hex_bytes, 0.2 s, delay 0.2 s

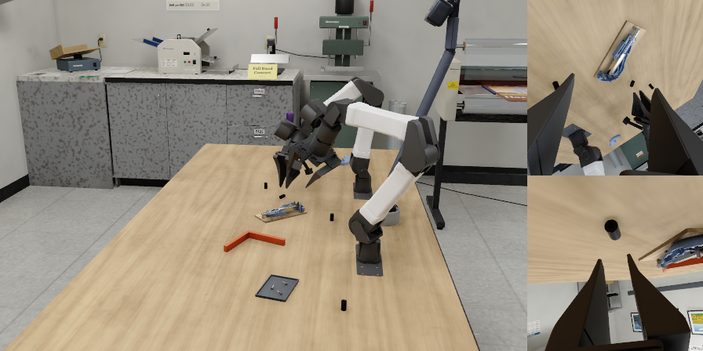R 76 646 1956, -42 71 -57, 80 1 -59, 24. L 103 493 1578, -29 83 49, -68 -53 50, 75. Camera 693, 0 30 95, 100 0 0

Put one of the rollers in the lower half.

85880C8537EF80F802AE3800800800800800800000
